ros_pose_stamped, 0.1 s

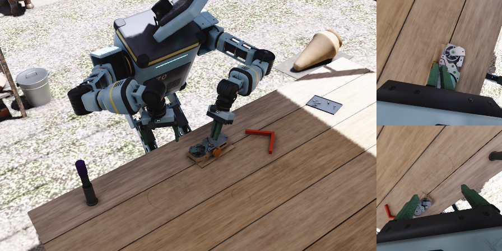R 556 -302 268, 0 0 -100, -51 -86 0, 104. L 510 -29 109, 10 -46 -88, -99 -15 -3, 8. Base. Camera 1666 -848 1288, -67 41 -62, 57 82 -8
right_pose: {position: {x: 0.5560, y: -0.3016, z: 0.2677}, orientation: {x: 0.965, y: -0.263, z: -0.002, w: 0.001}}
right_gripper: {position: 0.1037}
left_pose: {position: {x: 0.5097, y: -0.0291, z: 0.1088}, orientation: {x: 0.735, y: -0.633, z: 0.193, w: 0.147}}
left_gripper: {position: 0.0082}
base: {forward: 0.0000, left: 0.0000, turn_left: 0.000}

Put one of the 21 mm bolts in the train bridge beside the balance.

right_pose: {position: {x: 0.5560, y: -0.3015, z: 0.2673}, orientation: {x: 0.965, y: -0.263, z: -0.002, w: 0.001}}
left_pose: {position: {x: 0.5052, y: -0.0569, z: 0.0980}, orientation: {x: 0.733, y: -0.623, z: 0.211, w: 0.175}}
left_gripper: {position: 0.0000}
